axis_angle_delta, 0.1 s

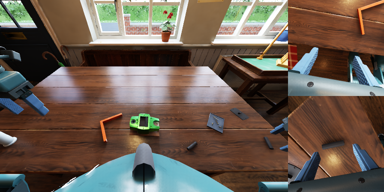R 298 -631 62, 0 0 -100, -93 36 0, 72. L 296 348 285, -1 -1 -100, -7 -100 1, 76. Base. Head 0 43. Camera 112 0 515, 73 0 -68, 0 -100 0

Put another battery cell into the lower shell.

right position: 0.7 -0.3 -2.2
left position: 0.0 0.0 0.0; rotation: 0.63 0.53 0.57 0.6
base: 0.0 0.0 0.0
